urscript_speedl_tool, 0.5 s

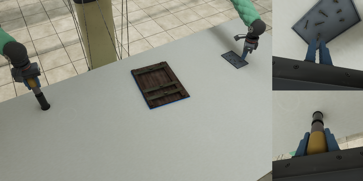R -502 792 714, 1 100 0, -93 1 -36, 35. L 663 919 1062, 0 100 0, 39 1 92, 10. Base. Camera 966, -1 76 65, 100 1 0

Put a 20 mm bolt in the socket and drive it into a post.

speedl(in_tool([0.000, 0.000, 0.000, 0.00, 0.00, 0.00]), a=5) # right
rq_move(198) # right
speedl(in_tool([0.000, 0.001, 0.055, 0.00, 0.00, 0.00]), a=5) # left
rq_move(232) # left
set_base([0.000, 0.000, 0.000])
